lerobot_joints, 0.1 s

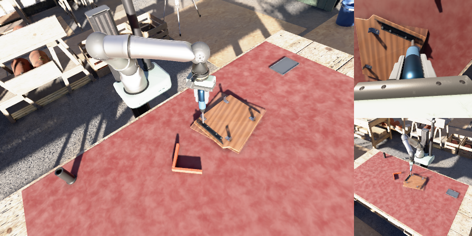R joints 35 44 80 99 -49 77 115, 525 135 179, 6 -5 -100, -87 -50 -2, 32. Torso joints 403. Base. Camera 1001 -228 808, -57 27 -77, 57 81 -15
{"j1.pos": 35.4, "j2.pos": 44.0, "j3.pos": 79.9, "j4.pos": 99.4, "j5.pos": -49.4, "j6.pos": 76.8, "j7.pos": 115.0, "grip.pos": 29, "t1.pos": 402.9, "forward.pos": 0.0, "left.pos": 0.0, "turn_left.pos": 0.0}

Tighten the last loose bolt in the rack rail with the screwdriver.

{"j1.pos": 36.7, "j2.pos": 47.2, "j3.pos": 81.1, "j4.pos": 96.5, "j5.pos": -48.0, "j6.pos": 78.9, "j7.pos": 112.1, "grip.pos": 1, "t1.pos": 402.9, "forward.pos": 0.0, "left.pos": 0.0, "turn_left.pos": 0.0}
